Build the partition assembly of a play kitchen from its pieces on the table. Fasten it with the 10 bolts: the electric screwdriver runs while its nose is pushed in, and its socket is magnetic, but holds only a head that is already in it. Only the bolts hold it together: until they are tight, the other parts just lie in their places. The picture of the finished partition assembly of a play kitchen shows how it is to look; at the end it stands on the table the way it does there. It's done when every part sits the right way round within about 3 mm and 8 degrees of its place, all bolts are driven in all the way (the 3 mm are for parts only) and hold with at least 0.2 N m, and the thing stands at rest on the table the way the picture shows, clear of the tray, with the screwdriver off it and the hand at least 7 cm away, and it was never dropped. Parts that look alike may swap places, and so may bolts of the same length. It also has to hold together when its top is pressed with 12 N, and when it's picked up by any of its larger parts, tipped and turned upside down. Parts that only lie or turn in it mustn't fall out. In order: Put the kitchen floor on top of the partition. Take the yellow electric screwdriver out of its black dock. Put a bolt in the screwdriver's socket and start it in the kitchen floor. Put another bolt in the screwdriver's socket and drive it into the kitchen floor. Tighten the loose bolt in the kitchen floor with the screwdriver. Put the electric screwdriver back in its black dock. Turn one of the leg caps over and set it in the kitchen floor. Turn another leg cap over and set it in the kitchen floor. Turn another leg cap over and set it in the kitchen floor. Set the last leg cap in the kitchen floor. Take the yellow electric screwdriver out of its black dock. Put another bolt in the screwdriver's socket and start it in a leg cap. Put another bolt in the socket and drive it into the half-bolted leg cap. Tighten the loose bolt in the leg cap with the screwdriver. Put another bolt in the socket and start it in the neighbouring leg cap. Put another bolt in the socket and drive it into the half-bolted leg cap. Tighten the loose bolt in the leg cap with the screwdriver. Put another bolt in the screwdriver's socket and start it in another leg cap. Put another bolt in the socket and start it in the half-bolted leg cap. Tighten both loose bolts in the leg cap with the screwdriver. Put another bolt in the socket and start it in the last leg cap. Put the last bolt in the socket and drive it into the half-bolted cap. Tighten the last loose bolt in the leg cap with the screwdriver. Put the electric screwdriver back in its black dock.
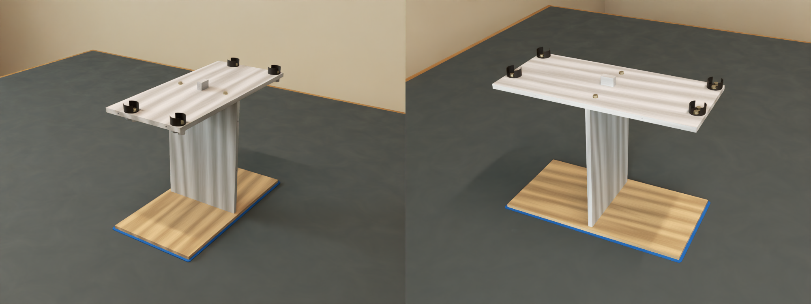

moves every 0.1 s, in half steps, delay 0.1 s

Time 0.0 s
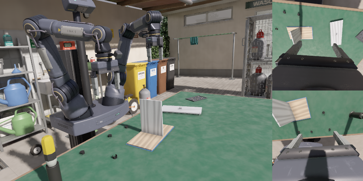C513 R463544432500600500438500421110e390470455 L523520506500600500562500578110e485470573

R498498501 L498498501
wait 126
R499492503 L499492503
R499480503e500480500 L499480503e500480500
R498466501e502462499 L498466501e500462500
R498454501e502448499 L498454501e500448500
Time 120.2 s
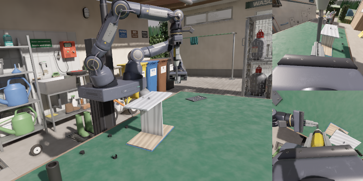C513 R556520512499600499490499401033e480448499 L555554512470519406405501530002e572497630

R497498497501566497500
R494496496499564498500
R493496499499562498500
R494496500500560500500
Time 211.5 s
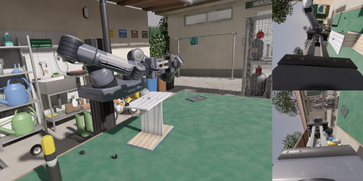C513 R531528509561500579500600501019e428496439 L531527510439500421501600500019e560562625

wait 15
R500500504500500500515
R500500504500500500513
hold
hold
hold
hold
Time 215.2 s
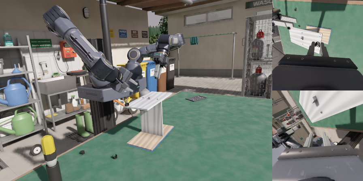C513 R486552470550558565434573486032e411460461 L521544495477593470549538579019e570485577

R425556442480518541500 L484534481546496464500
R423556443480518541500e504488509 L488542486531498475500
R421554444479520539500 L491544493516498485500
R421552444478524537500 L496538502506500493500
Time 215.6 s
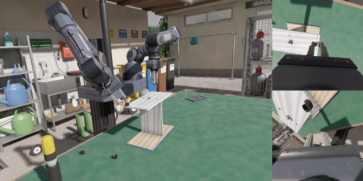C513 R470564457537579549413548488032e412457463 L518553490499600499551502586019e559483557

R424552445478524535500 L497526503502500499500
R420556442476526536500 L499514503
R421554444475526534500
R419556444472528533500
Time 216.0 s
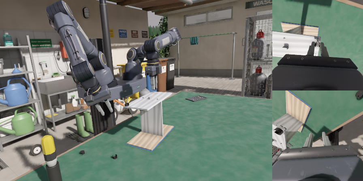C513 R453576445523593530403524499032e415457463 L518558490501600500551499586019e559485555

R421556444472528531500
R424558447472524527500
R428560451477522522500
R435564457481518516500
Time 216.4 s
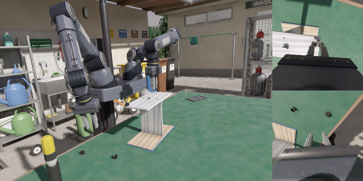C513 R437588433506599508401505515032e420461458 L518558490500600500551500586019e559485555

R452560468487510510500
R471554482
R491544493496502502500
R497534499 L500498504
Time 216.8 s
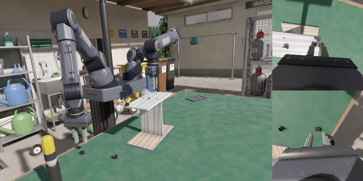C513 R428601426500600501402500522032e421469451 L518558490500600500551500586019e559485555

R500522500
hold
R501500502
hold
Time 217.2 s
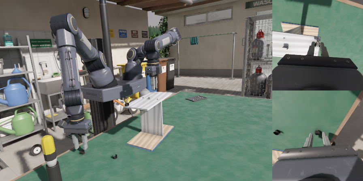C513 R428605426500600500403500522032e421472450 L518557490500600500551500586019e559485556

hold
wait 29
L492502507
L483508511
L485510510
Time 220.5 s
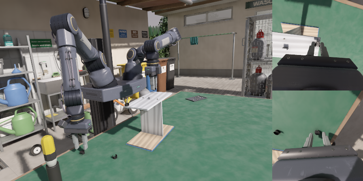C513 R428605426500600500403500522032e422472450 L516558491500600500551500586019e559485555

L492508507
L500506504
L499504503
L499504503
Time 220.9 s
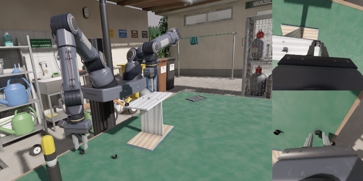C513 R428605426500600500403500522032e422472450 L515560492500600500551500586019e559485555

L499504503
hold
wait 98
R499500503
R501508502501502502500
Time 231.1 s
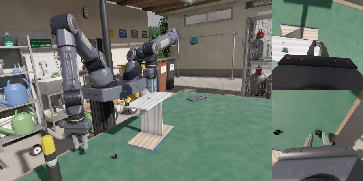C513 R428605426500600500403500522032e422472450 L515561492500600500551500586019e559485555

R503516501501504502500
R503518501
R499514503
R499510503
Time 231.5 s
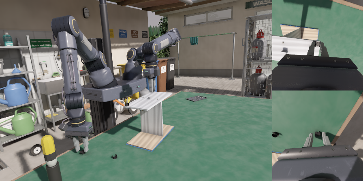C513 R428609426499600501403499524032e423475448 L515561492500600500551500586019e559485555

R500506500
hold
hold
R499498503500500500468
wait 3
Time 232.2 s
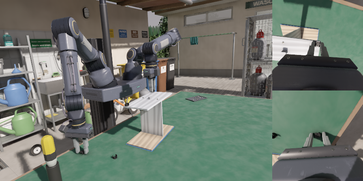C513 R428610426499600501403499524032e423476447 L515561492500600500551500586019e559485555

hold
hold
hold
hold
hold
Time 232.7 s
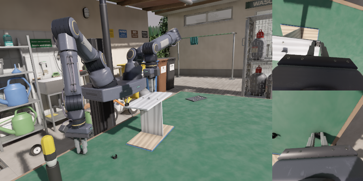C513 R428610426499600501403499524019e423476447 L515561492500600500551500586019e559485555

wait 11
L499502503500500500514
L499502503500500500511
hold
hold
hold
hold
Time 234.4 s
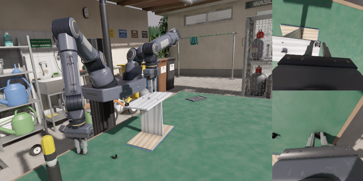C513 R428610426499600501403499524019e423476447 L515561492500600500551499586030e559486555

R499496503 L501496502
R500484504 L501490502
R502470506 L499480503
R511452511501498497500 L500470504498500501500
R524440521505496496500 L503462507494500502500
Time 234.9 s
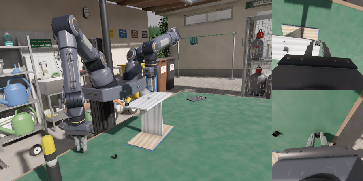C513 R429604427500600501403500524019e423471450 L515557492500600500551500586030e559484555

R542428535510490492500e481448538 L510458513487502510500
R559426549516484485500 L514456518477502518500e542498571
R566426555522478480500 L518460523467502524500
R568430556524476475500 L519466527460504529500
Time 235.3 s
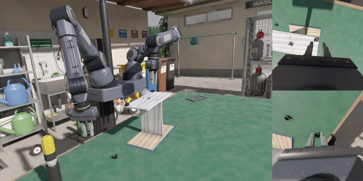C513 R440589435508599512401507513019e418461458 L518549495489598484551519584030e566483570

R571434558527474470500 L522470528457504533500
R574436561526472468500 L520470528455504533500
R573438559526474468500 L520470528455504533500
R574436561525474466500 L523470530455504533500
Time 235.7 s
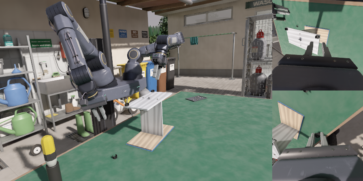C513 R455576447524591532404527498019e413457463 L522542500467583456545555570030e576493597

R574436561522476465500 L525472529454504531500e517616616
R575436562522476463500 L523472530454504531500
R577438562521478461500 L524472531454502531500
R576442560519480462500 L526472533456502531497
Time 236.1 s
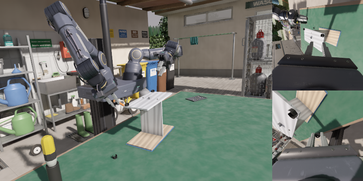C513 R471563460539577551415551488019e411457463 L528537507449555433530584546030e577519620

R579440561518480460500 L527472534454502531500
R579440561518482460500 L528472532456502529500
R579438561518484458500 L527474530459500527500
R578438559515486457500e493534473 L525476529464500523500
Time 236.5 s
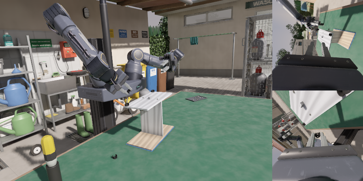C513 R488550472550556566435575486019e411461460 L534531514441520422511598516027e566549631

R576442560515486457500 L519480525473500518500
R576444560517488456500 L513482521481502512500
R575446558514492455500 L502488506490502506500
R574446561514494455500 L493492492493500505500
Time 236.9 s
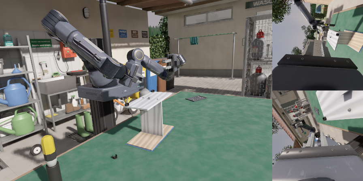C513 R504539484558531575463592490019e411471453 L537528517439502420501600501027e558560632

R576448564514494455500 L485496484
R576452564513496458500 L482498483
R576460564509498464500 L485498484
R571470564507500474500 L489498489
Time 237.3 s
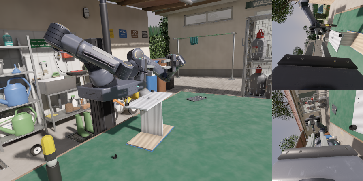C513 R521529498560507579492600498019e417486443 L535527514440500420500600500027e559561629

R558486558504500483500
R540502546
R527506534501502497500
R519504525
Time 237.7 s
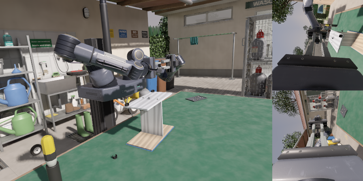C513 R531527508561500579500600500019e426496439 L534527513440500420500600500027e559561629

R508502514 L498500501
hold
hold
hold
hold
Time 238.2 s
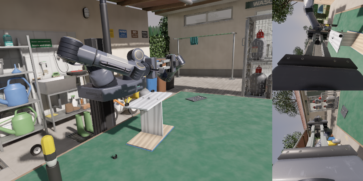C513 R532528509561500579500600500019e428497439 L534527513440500420500600500027e559561629

R499498503
hold
hold
hold
R498500501
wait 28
L498498501
L495498498
L491498493
L487498488
L488500487
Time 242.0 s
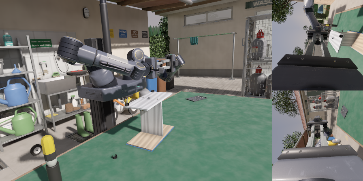C513 R532528509561500579500600500019e428497439 L533527512440500420500600500027e560561627

L492500490
L493498494
L495498498
L493498499
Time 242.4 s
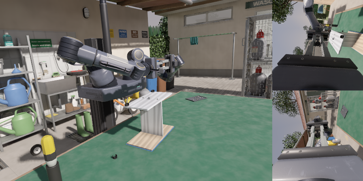C513 R532528509561500579500600500019e428497439 L532527510440500420500600500027e561561626

L496500500500500500473
hold
L496498500
hold
hold
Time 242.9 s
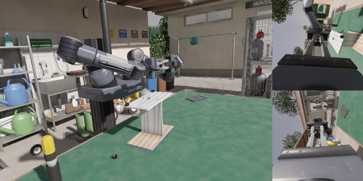C513 R532528509561500579500600500019e428497439 L532527510440500420500600500025e561561626

hold
hold
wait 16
R500500504498500501514
R500500504498500501513
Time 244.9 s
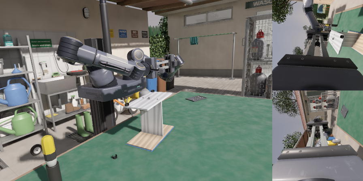C513 R532528509561500579500600500019e428497439 L532527510440500420500600500019e561561626

hold
R500500504500500500500
hold
hold
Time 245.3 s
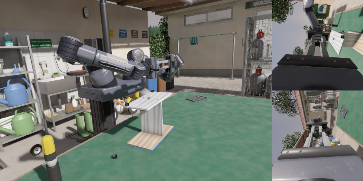C513 R532528509561500579500600500032e428497439 L532527510440500420500600500019e561561626

R497496499 L499502503
R487496490 L505502511
R475496471 L512504514501500497500
R458496450497500503500 L514506507507500495500
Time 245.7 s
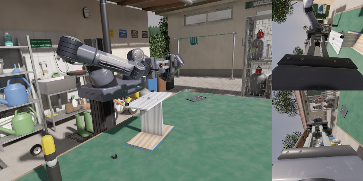C513 R530528507561500579500600500032e425495440 L532527511440500420500600500019e560561627

R449498432493500509500 L511510491517500489500
R442500420488500518500 L505516474529500482500
R438504411482500525500 L499522461541500473500
R436508407477502533500e471410551 L496528452551500466500
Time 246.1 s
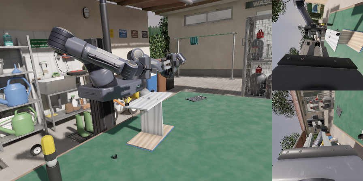C513 R520528493561511579491599494032e415480447 L535530508440518422510598515019e570545624

R436512405474502537500 L497532450558498461500
R435518403473504539500 L497532450559496459500
R436524405472504537500 L498530451559496459500
R434528402472506537500 L498532453559496459500
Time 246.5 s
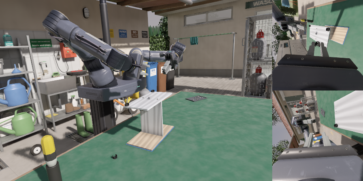C513 R506531472556540572465591477032e412464457 L534537497452563438534578553019e579509604

R432532402472508537500 L500532457558496457500
R429538406470508538500 L501532459558494457500
R432544411471508535500 L499532461556494458500
R433550410469510536500 L498536464554496459500
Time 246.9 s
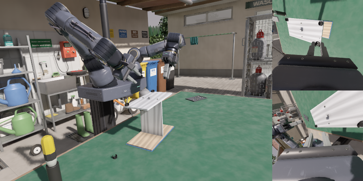C513 R492538452545567559441572462032e414458461 L534544487478593472549536580019e570488573

R437558413469510534500 L496538469546498464500
R441566418469510534500e513510488 L496544480529498475500
R444576421468512532500 L498546490514498488500
R453580426467512531500 L499540498
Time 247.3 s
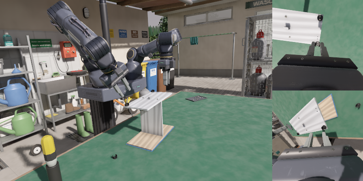C513 R479552433530587539424546455032e417459460 L533553480500600499551501586019e559487554

R458586435467512531500 L498526501
R463594442467514531500 L499512503
R468598453468512528500 L497502503
R473606461470510523500
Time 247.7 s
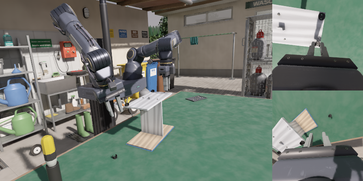C513 R470570420512598516412518456032e424464455 L534558480500600500551500586019e559489553

R482610471477508518500
R489610483484506513500
R494598491490504506500e535560464
R498580501494502502500
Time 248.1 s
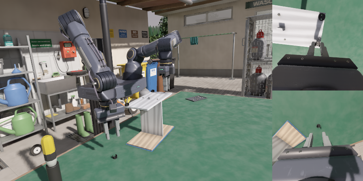C513 R466593414500600502409501459032e433475447 L533558480500600500551500586019e559489553

R500558504
R502538504
R502524504498500501500
hold
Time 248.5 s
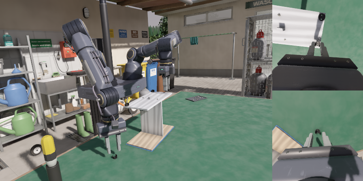C513 R466605413500600501409500459032e436481444 L533558480500600500551500586019e559489553

hold
hold
hold
R499498503
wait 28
L497500503
L490502508
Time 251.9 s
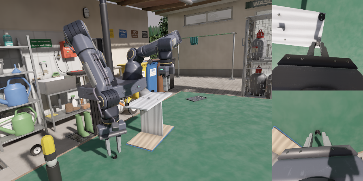C513 R466606414499600500409500460032e436481444 L533558480500600500551500586019e559489553

L486506512
L489506511
L496506506
L501504502
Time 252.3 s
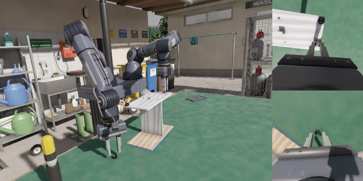C513 R466606414499600500409500460032e436481444 L531559481500600500551500586019e560489553

L501504502
L500502504
L500502504
hold
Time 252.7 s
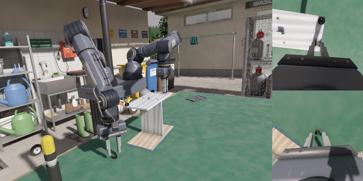C513 R466606414499600500409500460032e436481444 L531560481500600500551500586019e560490553

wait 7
L499500503
L501502502
hold
hold
hold
hold
hold
hold
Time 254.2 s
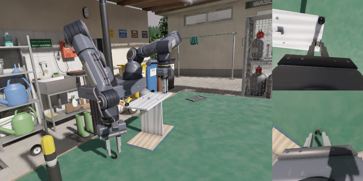C513 R466606414499600500409500460032e436481444 L531560481500600500551500586019e560490553

hold
L500502504
hold
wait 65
R501502502
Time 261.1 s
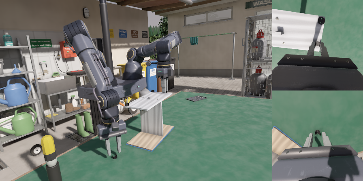C513 R466606414499600500409500460032e436481444 L531560481500600500551500586019e560490554

R501510502499498498500
R499516503
R499516503
R499512503
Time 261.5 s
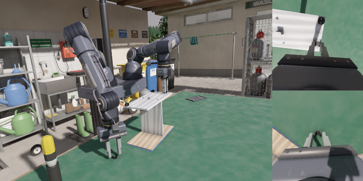C513 R466609414500600500409500459032e436483443 L531560481500600500551500586019e560490554

R501506502
R501502502
R499500503
hold
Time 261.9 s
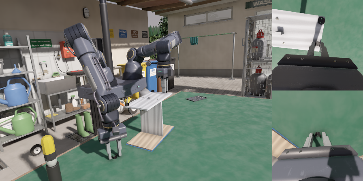C513 R466610414500600500409500459032e436484443 L531560481500600500551500586019e560490554

R499498503500500500468
hold
hold
hold
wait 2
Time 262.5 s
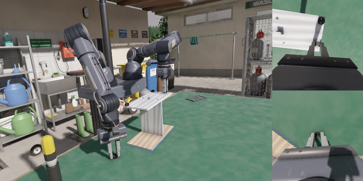C513 R466610414500600500409500459019e436484443 L531560481500600500551500586019e560490554

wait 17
L499502503500500500515
L499502503500500500511
hold
hold
hold
L502500504
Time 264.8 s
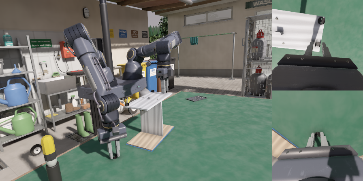C513 R466610414500600500409500459019e436484443 L531561481500600500551500586030e560490553

R501490502 L502492504
R501478502 L502478504
R501458502 L503468507
R503436501500498500500 L509466516500498500500
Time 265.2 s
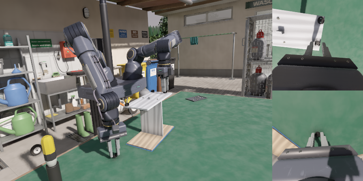C513 R466606414500600500409500459019e436481444 L532557482500600500551500586030e560488554

R506416504500492500500 L521476535500492500500
R509402507501486502500e479440532 L534488557500484500500
R515394509501482502500 L545500579500474500500
R517390510500478500500 L554506590500464500500
